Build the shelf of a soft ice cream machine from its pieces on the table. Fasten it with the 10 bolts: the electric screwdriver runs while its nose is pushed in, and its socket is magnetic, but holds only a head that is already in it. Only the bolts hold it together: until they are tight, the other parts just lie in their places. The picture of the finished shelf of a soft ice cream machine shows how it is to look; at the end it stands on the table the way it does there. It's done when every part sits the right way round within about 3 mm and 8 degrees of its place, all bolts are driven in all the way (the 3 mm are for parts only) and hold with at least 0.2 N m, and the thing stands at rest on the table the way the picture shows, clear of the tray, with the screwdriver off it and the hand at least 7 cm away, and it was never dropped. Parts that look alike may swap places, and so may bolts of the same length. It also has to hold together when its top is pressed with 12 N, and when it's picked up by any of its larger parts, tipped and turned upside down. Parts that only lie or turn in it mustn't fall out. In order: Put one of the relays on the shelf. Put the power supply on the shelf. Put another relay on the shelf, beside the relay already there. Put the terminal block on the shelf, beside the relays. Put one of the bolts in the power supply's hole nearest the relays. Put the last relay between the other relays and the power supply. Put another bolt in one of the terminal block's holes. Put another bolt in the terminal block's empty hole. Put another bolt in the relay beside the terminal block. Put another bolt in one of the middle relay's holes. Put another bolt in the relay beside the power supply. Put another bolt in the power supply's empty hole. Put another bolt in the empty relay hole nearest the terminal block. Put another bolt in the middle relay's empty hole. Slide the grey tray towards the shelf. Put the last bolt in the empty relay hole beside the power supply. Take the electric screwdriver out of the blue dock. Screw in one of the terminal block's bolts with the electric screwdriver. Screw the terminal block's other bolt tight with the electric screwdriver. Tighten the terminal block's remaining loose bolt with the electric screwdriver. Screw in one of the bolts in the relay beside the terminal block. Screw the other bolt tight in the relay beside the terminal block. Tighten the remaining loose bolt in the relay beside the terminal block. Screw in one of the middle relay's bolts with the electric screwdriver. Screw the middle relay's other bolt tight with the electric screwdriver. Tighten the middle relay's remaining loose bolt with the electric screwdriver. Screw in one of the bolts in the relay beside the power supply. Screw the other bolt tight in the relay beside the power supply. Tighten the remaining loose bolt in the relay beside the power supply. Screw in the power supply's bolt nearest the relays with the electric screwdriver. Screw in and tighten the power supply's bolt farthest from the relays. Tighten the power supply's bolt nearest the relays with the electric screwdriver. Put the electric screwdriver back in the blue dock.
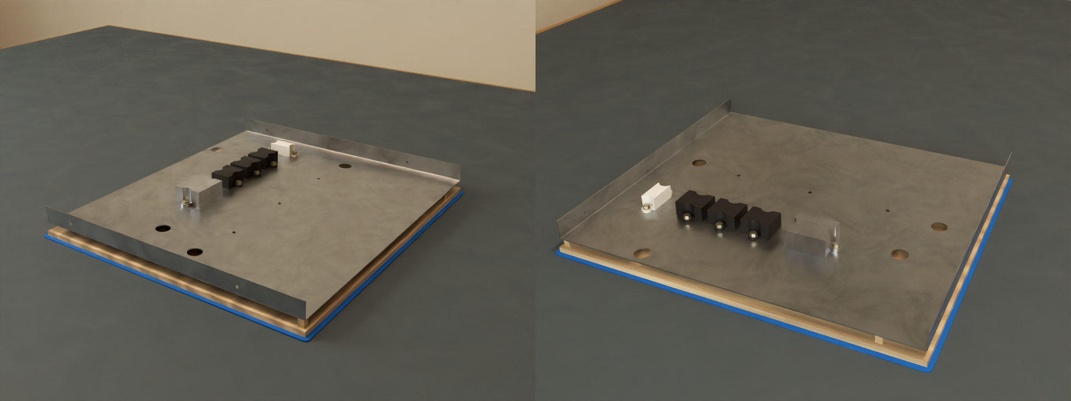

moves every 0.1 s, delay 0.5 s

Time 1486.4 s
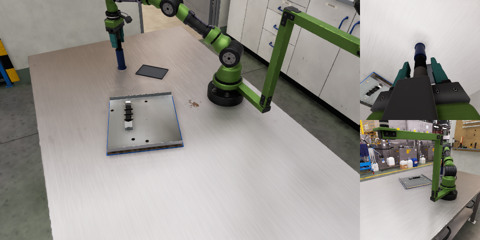C542 R429654563500600500533500594056e498593527

hold
hold
hold
hold
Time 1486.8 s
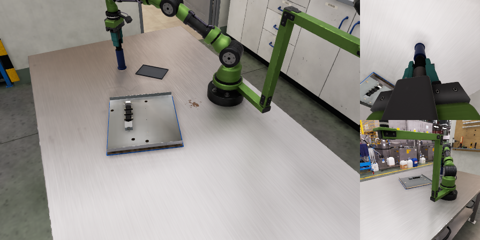C542 R429654563500600500533500594030e498593527

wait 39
R500499499
R501492499
R501483499500500502500
R501470500501500503500
R502463500501500503500
R504460499501500503500
R505460498501500503500
R505460497501500504500
R506464492501500503500
R507473479
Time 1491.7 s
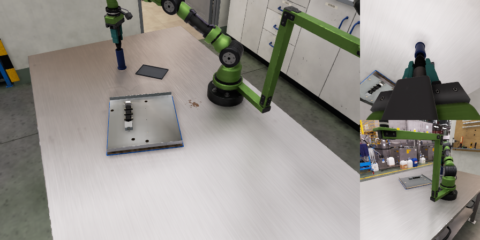C542 R430647563498600501533500594030e500590527

R507483465
R507492456
R506499452499500499500
R506504450499500498500
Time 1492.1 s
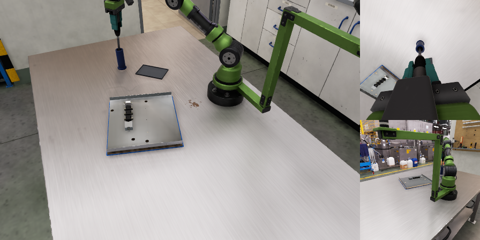C542 R431632562494600502533500594030e504585525

R506507451499500498500
R507509451499500498500
R507511452499500498500
R506512452500500498500
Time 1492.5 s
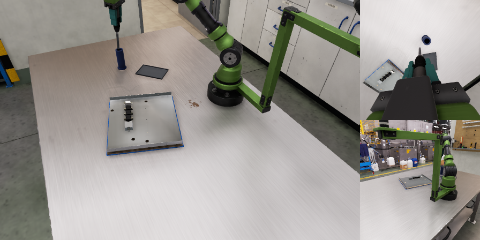C542 R434622551491600503533500594030e510576517

R505514453500500498500
R505516453499500498500
R505518454
R506520455499500499500
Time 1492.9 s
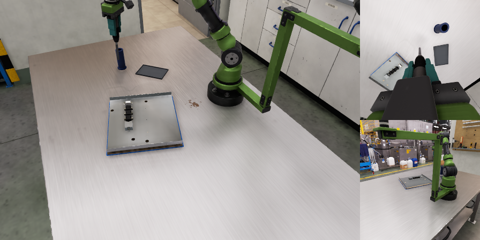C542 R437625527494600502533500594030e516570507

R506522457499500498500
R505523460
R504520465499500499500
R503515475
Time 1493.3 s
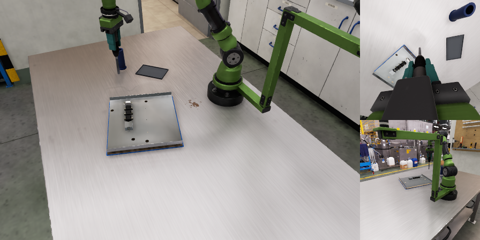C542 R439632507497600501533500594030e518568500

R501509485500500499500
R501504493
hold
hold
